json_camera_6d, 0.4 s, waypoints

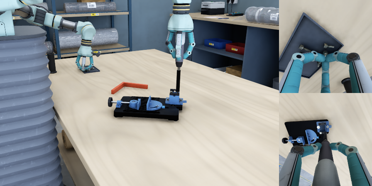R 147 -138 1023, 1 94 33, 74 22 -64, 22, tips 0 -19 145, 16 10 146, -16 8 146. L -332 -132 1642, -15 95 26, 9 27 -96, 0, tips 0 9 132, 7 -5 132, -6 -3 131. Base. Camera 438, -1 -94 -34
{"right": {"position": [0.147, -0.138, 1.023], "rotation": [0.676, -0.248, 0.694, 0.737, 0.219, -0.639], "gripper": 0.022, "thumb": [0.000, -0.019, 0.145], "index": [0.016, 0.010, 0.146], "middle": [-0.016, 0.008, 0.146]}, "left": {"position": [-0.332, -0.132, 1.642], "rotation": [0.984, 0.121, 0.130, 0.093, 0.274, -0.957], "gripper": 0.000, "thumb": [0.000, 0.009, 0.132], "index": [0.007, -0.005, 0.132], "middle": [-0.006, -0.003, 0.131]}, "base": [0.000, 0.000, 0.000]}

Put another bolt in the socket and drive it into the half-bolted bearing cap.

{"right": {"position": [0.146, -0.138, 1.023], "rotation": [0.676, -0.249, 0.694, 0.737, 0.220, -0.639], "gripper": 0.007, "thumb": [0.002, 0.005, 0.131], "index": [-0.013, -0.012, 0.122], "middle": [0.009, -0.005, 0.130]}, "left": {"position": [-0.331, -0.137, 1.640], "rotation": [0.984, 0.121, 0.130, 0.093, 0.274, -0.957], "gripper": 0.001, "thumb": [0.000, 0.001, 0.127], "index": [-0.002, 0.004, 0.123], "middle": [0.002, 0.000, 0.126]}, "base": [0.000, 0.000, 0.000]}
